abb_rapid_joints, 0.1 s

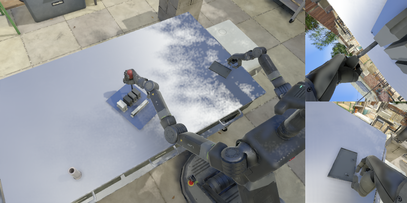R joints 41 40 -12 68 61 -73 -12, 575 -398 39, -10 23 -97, 98 18 -6, 2, tips 17 34 106, 18 60 108, 6 43 74, -10 40 66, -21 39 60. L joints 57 15 -23 49 -27 -36 -37, 780 388 157, 49 86 -15, -84 51 18, 0, tips 35 -63 103, 20 -36 70, 6 -35 69, -9 -31 65, -21 -30 63. Torso joints 257. Base. Camera 28 654 1244, 41 -28 -87, -50 -86 4
T_ROB_R: MoveAbsJ [40.5,40.4,-11.8,68.0,61.3,-72.5,-12.3], vmax, fine, tool0;
T_ROB_R: g_MoveTo 2.2;
T_ROB_R: Set_thumb [17.2,34.3,106.4];
T_ROB_R: Set_index [18.5,59.6,108.0];
T_ROB_R: Set_middle [6.1,43.4,74.3];
T_ROB_R: Set_ring [-10.0,40.3,65.8];
T_ROB_R: Set_little [-21.4,39.0,59.9];
T_ROB_L: MoveAbsJ [57.5,15.2,-23.3,49.1,-26.9,-36.3,-37.0], vmax, fine, tool0;
T_ROB_L: g_MoveTo 0.0;
T_ROB_L: Set_thumb [35.2,-62.8,103.1];
T_ROB_L: Set_index [19.8,-36.2,69.7];
T_ROB_L: Set_middle [5.5,-34.8,69.2];
T_ROB_L: Set_ring [-9.1,-30.9,64.7];
T_ROB_L: Set_little [-21.5,-29.8,62.8];
Set_torso [256.9];
Set_base [0.0,0.0,0.0];

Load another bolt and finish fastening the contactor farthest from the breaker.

T_ROB_R: g_MoveTo 2.6;
T_ROB_R: Set_thumb [17.2,34.0,105.8];
T_ROB_R: Set_index [18.3,60.1,107.3];
T_ROB_R: Set_middle [6.0,43.4,73.9];
T_ROB_R: Set_little [-21.2,39.0,60.0];
T_ROB_L: MoveAbsJ [57.9,14.9,-23.3,48.2,-27.1,-36.1,-36.8], vmax, fine, tool0;
T_ROB_L: Set_thumb [34.0,-65.3,102.2];
T_ROB_L: Set_index [19.8,-44.0,56.8];
T_ROB_L: Set_middle [5.4,-45.6,57.9];
T_ROB_L: Set_ring [-10.5,-41.8,54.8];
T_ROB_L: Set_little [-22.1,-40.8,46.9];
Set_base [0.0,-0.1,0.0];
